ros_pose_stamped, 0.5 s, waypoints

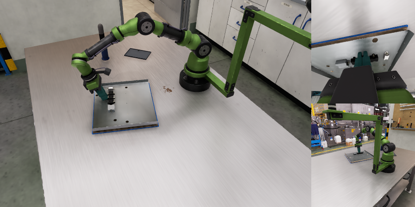R 483 -60 32, -32 10 -94, -30 -96 0, 5. Camera 634 802 752, -33 -66 -67, -90 44 0
pose: {position: {x: 0.4829, y: -0.0597, z: 0.0324}, orientation: {x: -0.974, y: 0.147, z: 0.168, w: 0.025}}
gripper: {position: 0.0047}

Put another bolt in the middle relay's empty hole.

pose: {position: {x: 0.4825, y: -0.0597, z: 0.0309}, orientation: {x: -0.974, y: 0.147, z: 0.168, w: 0.025}}
gripper: {position: 0.0088}
